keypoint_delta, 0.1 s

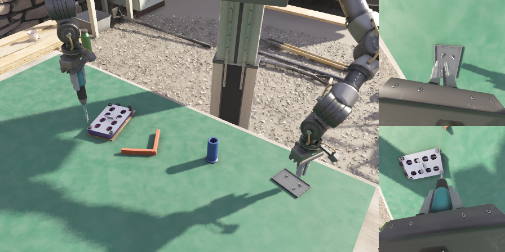R -388 687 1087, 0 100 0, -29 0 -96, 33. L 397 866 829, 0 100 0, -86 1 -50, 8. Base. Camera 926, 1 63 78, 100 -2 0

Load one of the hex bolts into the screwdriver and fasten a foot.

R503511501491500468510500532 L500500500496500497504500502 B500500500
